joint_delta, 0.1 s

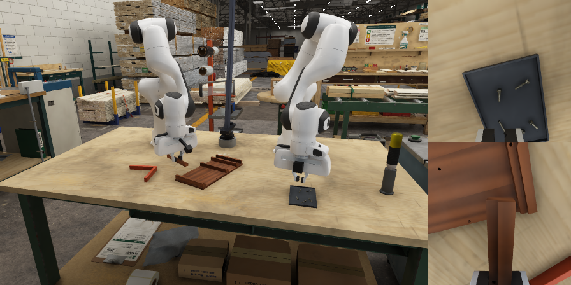R joints 8 15 21 148 -17 19 -10, 437 -130 77, 1 0 -100, 81 -59 1, 18. L joints -51 24 40 143 -41 24 -170, 510 393 64, 0 0 -100, 27 96 0, 10. Camera 1548 340 538, -92 -25 -31, -25 97 -2

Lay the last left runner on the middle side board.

R540540512447478518502482 L500500500500500500500501
